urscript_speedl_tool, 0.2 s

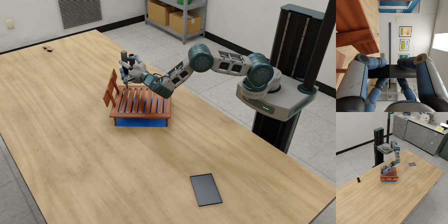R -222 764 1402, -67 -1 74, 52 -71 47, 42, tips 0 -31 157, 30 0 156, 0 31 156, -30 0 156. Base. Camera 1746, 0 61 79, 100 0 0

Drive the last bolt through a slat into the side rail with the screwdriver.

speedl(in_tool([0.003, 0.002, 0.001, 0.00, 0.00, 0.00]), a=5)
rq_move(211)
set_thumb([0.000, 0.000, 0.000])
set_index([0.000, 0.000, 0.000])
set_middle([0.000, 0.000, 0.000])
set_ring([0.000, 0.000, 0.000])
set_base([0.000, 0.000, 0.00])
